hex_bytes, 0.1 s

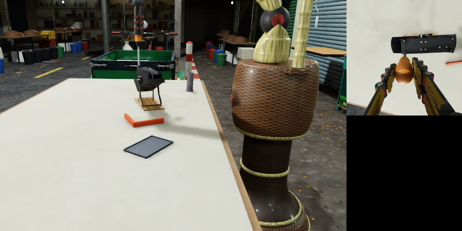R -174 44 1466, 0 100 2, 32 2 -95, 36. Base. Camera 400, 0 31 95, 100 -1 0

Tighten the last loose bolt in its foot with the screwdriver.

800800800800800800D93800800800
